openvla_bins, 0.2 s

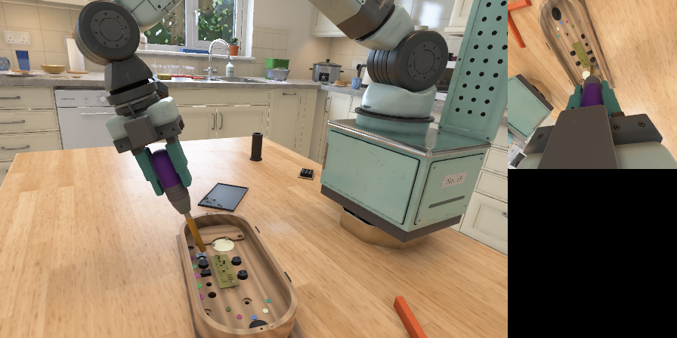R -130 20 491, 29 88 37, -95 30 2, 34. Camera 370, 7 -94 -35

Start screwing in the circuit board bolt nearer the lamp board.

147 124 128 128 119 151 0
